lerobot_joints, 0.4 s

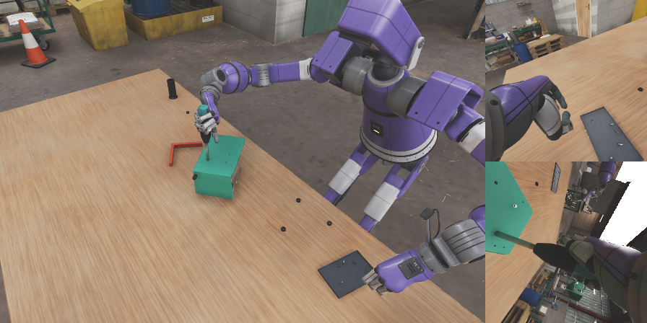R joints 72 63 -27 97 108 -43 -115, 634 -277 267, 93 10 -35, -11 99 0, 0, tips 64 96 78, 21 36 85, 4 31 77, -12 23 57. L joints 58 79 -28 102 95 -53 9, 506 340 136, -6 -34 -94, -98 18 0, 1, tips 17 -35 107, 19 -59 108, 7 -43 74, -10 -40 66. Torso joints 363. Base. Camera 998 475 845, -45 -61 -65, -80 60 0
{"right_j1.pos": 72.3, "right_j2.pos": 62.8, "right_j3.pos": -27.2, "right_j4.pos": 96.7, "right_j5.pos": 108.4, "right_j6.pos": -43.3, "right_j7.pos": -114.8, "right_grip.pos": 0, "right_thumb_x.pos": 64.4, "right_thumb_y.pos": 96.3, "right_thumb_z.pos": 78.3, "right_index_x.pos": 20.6, "right_index_y.pos": 35.9, "right_index_z.pos": 85.3, "right_middle_x.pos": 4.4, "right_middle_y.pos": 31.1, "right_middle_z.pos": 77.1, "right_ring_x.pos": -11.7, "right_ring_y.pos": 22.7, "right_ring_z.pos": 56.5, "left_j1.pos": 58.3, "left_j2.pos": 78.7, "left_j3.pos": -27.9, "left_j4.pos": 102.1, "left_j5.pos": 94.6, "left_j6.pos": -52.8, "left_j7.pos": 9.2, "left_grip.pos": 1, "left_thumb_x.pos": 17.3, "left_thumb_y.pos": -35.2, "left_thumb_z.pos": 106.6, "left_index_x.pos": 18.7, "left_index_y.pos": -58.5, "left_index_z.pos": 107.9, "left_middle_x.pos": 6.6, "left_middle_y.pos": -43.3, "left_middle_z.pos": 74.4, "left_ring_x.pos": -10.1, "left_ring_y.pos": -40.0, "left_ring_z.pos": 66.1, "t1.pos": 362.8, "forward.pos": 0.0, "left.pos": 0.0, "turn_left.pos": 0.0}

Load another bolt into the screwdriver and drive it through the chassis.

{"right_j1.pos": 72.6, "right_j2.pos": 62.8, "right_j3.pos": -27.1, "right_j4.pos": 96.8, "right_j5.pos": 108.2, "right_j6.pos": -43.5, "right_j7.pos": -114.3, "right_grip.pos": 0, "right_thumb_x.pos": 64.2, "right_thumb_y.pos": 95.5, "right_thumb_z.pos": 79.6, "right_index_x.pos": 21.0, "right_index_y.pos": 35.3, "right_index_z.pos": 75.6, "right_middle_x.pos": 4.8, "right_middle_y.pos": 32.7, "right_middle_z.pos": 68.8, "right_ring_x.pos": -11.3, "right_ring_y.pos": 27.2, "right_ring_z.pos": 50.8, "left_j1.pos": 58.4, "left_j2.pos": 78.7, "left_j3.pos": -28.0, "left_j4.pos": 102.1, "left_j5.pos": 94.6, "left_j6.pos": -52.8, "left_j7.pos": 9.2, "left_grip.pos": 1, "left_thumb_x.pos": 17.1, "left_thumb_y.pos": -35.1, "left_thumb_z.pos": 106.6, "left_index_x.pos": 18.6, "left_index_y.pos": -58.5, "left_index_z.pos": 107.9, "left_middle_x.pos": 6.6, "left_middle_y.pos": -43.4, "left_middle_z.pos": 74.5, "left_ring_x.pos": -9.9, "left_ring_y.pos": -40.1, "left_ring_z.pos": 65.4, "t1.pos": 362.7, "forward.pos": 0.0, "left.pos": 0.1, "turn_left.pos": 0.0}
